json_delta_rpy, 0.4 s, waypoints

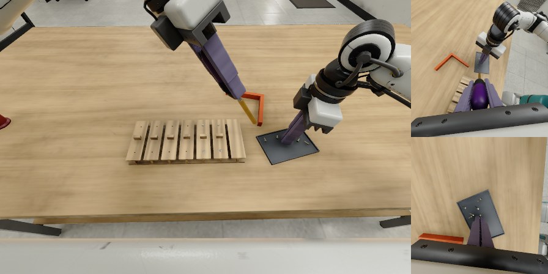R 411 -233 18, 1 7 -100, -97 26 0, 2. L 405 -49 204, 0 -55 -84, -85 -44 29, 31. Base. Camera 143 0 408, 58 0 -82, 0 -100 0

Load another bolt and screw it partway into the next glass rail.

{"right": {"position": {"x": 1.6, "y": -3.8, "z": 14.2}, "rotation": {"roll": -2.0, "pitch": -6.7, "yaw": 16.4}, "grip": 0.00}, "left": {"position": {"x": -0.2, "y": 0.2, "z": 0.9}, "grip": 0.00}, "base": {"forward": -0.2, "left": 0.0, "turn_left": 0.0}}
